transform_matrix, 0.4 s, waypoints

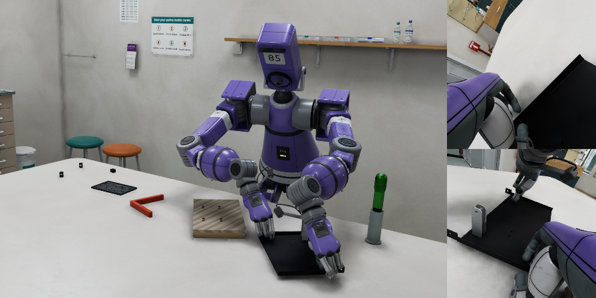R 566 96 764, -14 26 -96, 87 49 0, 12, tips 17 28 106, 17 66 108, 6 44 74, -10 40 66. L 730 290 765, -13 26 -96, -88 -48 -1, 12, tips 17 -28 106, 18 -65 107, 6 -44 74, -10 -40 66. Base. Camera 1789 388 1324, -91 -34 -23, -36 93 4
right matrix: -0.472 0.870 -0.143 0.566 0.831 0.493 0.257 0.096 0.294 0.002 -0.956 0.764; gripper: 0.012; thumb: 0.017 0.028 0.106; index: 0.017 0.066 0.108; middle: 0.006 0.044 0.074; ring: -0.010 0.040 0.066
left matrix: 0.464 -0.876 -0.134 0.730 -0.837 -0.483 0.258 0.290 -0.291 -0.007 -0.957 0.765; gripper: 0.012; thumb: 0.017 -0.028 0.106; index: 0.018 -0.065 0.107; middle: 0.006 -0.044 0.074; ring: -0.010 -0.040 0.066
base: 0.000 0.000 0.000

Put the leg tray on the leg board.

right matrix: -0.472 0.870 -0.145 0.566 0.832 0.493 0.255 0.096 0.293 0.000 -0.956 0.762; gripper: 0.003; thumb: 0.017 0.033 0.106; index: 0.018 0.058 0.108
left matrix: 0.461 -0.876 -0.143 0.730 -0.837 -0.483 0.256 0.289 -0.293 0.001 -0.956 0.763; gripper: 0.003; thumb: 0.017 -0.033 0.106; index: 0.019 -0.058 0.108; middle: 0.006 -0.044 0.075
